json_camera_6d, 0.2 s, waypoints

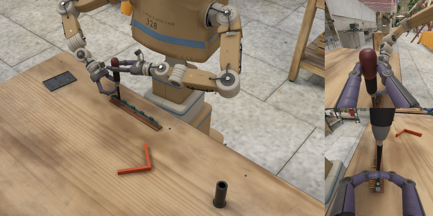R -221 -70 1756, 65 76 -10, -67 50 -55, 0, tips 0 -6 129, 0 5 130. L -203 -196 1651, -89 -20 41, 44 -62 65, 16, tips 0 -6 151, 0 -38 157. Base. Camera 1178, -1 -74 -67
{"right": {"position": [-0.221, -0.070, 1.756], "rotation": [0.364, -0.424, -0.829, -0.670, 0.499, -0.549], "gripper": 0.000, "thumb": [0.000, -0.006, 0.129], "index": [0.000, 0.005, 0.130]}, "left": {"position": [-0.203, -0.196, 1.651], "rotation": [-0.120, -0.761, -0.638, 0.437, -0.617, 0.654], "gripper": 0.016, "thumb": [0.000, -0.006, 0.151], "index": [0.000, -0.038, 0.157]}, "base": [0.000, 0.000, 0.000]}

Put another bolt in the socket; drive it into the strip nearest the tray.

{"right": {"position": [-0.221, -0.070, 1.756], "rotation": [0.364, -0.423, -0.830, -0.670, 0.500, -0.549], "gripper": 0.000, "thumb": [0.000, -0.005, 0.128], "index": [0.000, 0.001, 0.127]}, "left": {"position": [-0.203, -0.193, 1.653], "rotation": [-0.121, -0.760, -0.639, 0.437, -0.618, 0.653], "gripper": 0.001, "thumb": [0.003, -0.057, 0.111], "index": [-0.003, 0.027, 0.138]}, "base": [0.000, 0.000, 0.000]}
